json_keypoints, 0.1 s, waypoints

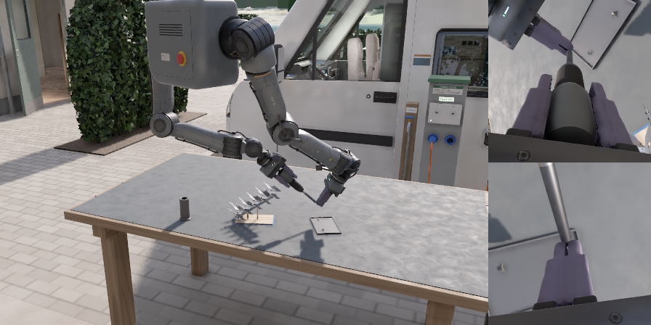R 441 -214 85, -24 44 -87, 69 71 17, 1. L 338 -139 187, 60 -41 -69, -69 17 -70, 37. Base. Camera -932 -1284 820, 63 71 -31, 74 -67 -1
{"right": {"points": [470.0, -266.5, 188.4, 433.5, -221.5, 82.8, 448.2, -206.4, 86.3]}, "left": {"points": [266.2, -89.6, 269.7, 318.1, -134.4, 167.2, 357.4, -144.3, 207.3]}, "base": [0.0, 0.0, 0.000]}

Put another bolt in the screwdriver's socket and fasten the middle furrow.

{"right": {"points": [470.6, -266.7, 188.1, 433.8, -221.1, 82.9, 447.8, -206.7, 86.2]}, "left": {"points": [265.3, -89.3, 270.0, 330.8, -137.3, 181.1, 344.5, -140.7, 195.3]}, "base": [-0.2, 0.2, 0.000]}
